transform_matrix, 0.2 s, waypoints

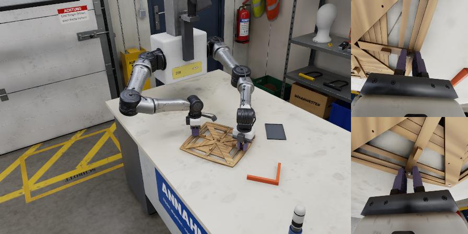R 417 -162 29, -1 0 -100, 86 -51 0, 17. L 658 -41 29, 0 0 -100, 88 47 0, 17. Base. Camera 1524 -851 896, -77 40 -51, 49 87 -6
right matrix: 0.514 0.857 -0.006 0.417 0.857 -0.514 -0.002 -0.162 -0.005 -0.004 -1.000 0.029; gripper: 0.017
left matrix: -0.473 0.881 -0.004 0.658 0.881 0.473 -0.001 -0.041 0.001 -0.004 -1.000 0.029; gripper: 0.017
base: 0.000 0.000 0.000

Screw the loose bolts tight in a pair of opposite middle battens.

right matrix: 0.512 0.859 -0.006 0.417 0.859 -0.512 -0.002 -0.162 -0.005 -0.004 -1.000 0.029; gripper: 0.006
left matrix: -0.475 0.880 -0.004 0.657 0.880 0.475 -0.001 -0.041 0.001 -0.004 -1.000 0.029; gripper: 0.006
